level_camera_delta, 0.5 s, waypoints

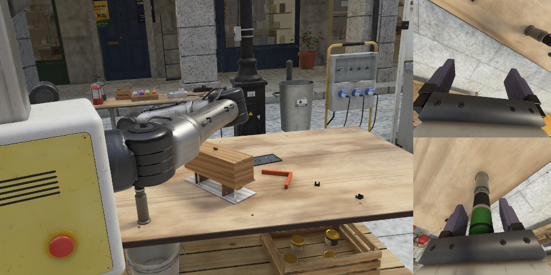R -257 453 1055, 0 100 0, 87 0 -48, 60. L -446 321 922, 0 100 0, 92 0 40, 94. Base. Camera 629, -2 30 95, 100 6 0

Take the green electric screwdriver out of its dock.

R500503500500500500460 L500500500 B500500500
